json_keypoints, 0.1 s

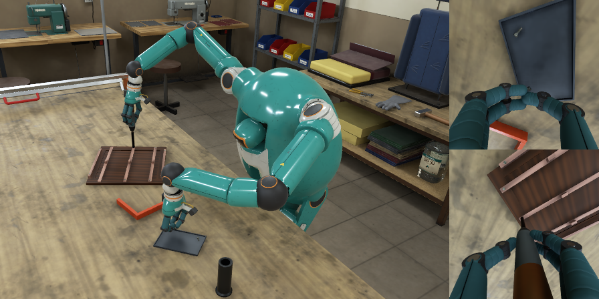R 380 -542 146, 10 -5 -99, 82 57 5, 19, tips 0 -18 143, 12 17 145, -12 19 145. L 483 73 30, -8 -18 -98, 88 44 -16, 0, tips 0 5 129, 12 -4 130, -12 -4 130. Base. Camera 951 1044 890, -49 -73 -47, -84 54 5
{"right": {"points": [368.4, -536.7, 265.4, 364.2, -553.6, 145.1, 396.4, -531.3, 147.2], "thumb": [0.0, -18.5, 143.2], "index": [11.5, 16.9, 145.1], "middle": [-11.5, 18.9, 145.2]}, "left": {"points": [493.1, 94.9, 147.7, 492.0, 77.7, 28.6, 474.4, 68.9, 31.7], "thumb": [0.0, 5.3, 129.0], "index": [11.5, -4.1, 130.2], "middle": [-11.5, -3.6, 129.9]}, "base": [0.0, 0.0, 0.000]}

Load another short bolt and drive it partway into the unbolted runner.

{"right": {"points": [367.5, -538.3, 252.6, 369.0, -550.3, 132.5, 389.1, -536.4, 133.9], "thumb": [0.0, 8.5, 129.3], "index": [11.5, -5.4, 135.5], "middle": [-11.5, -3.1, 136.0]}, "left": {"points": [494.2, 93.7, 147.1, 493.2, 76.7, 27.9, 475.1, 67.7, 31.1], "thumb": [0.0, 3.7, 128.2], "index": [11.5, -3.0, 129.5], "middle": [-11.5, -2.1, 128.8]}, "base": [0.0, -0.2, 0.000]}
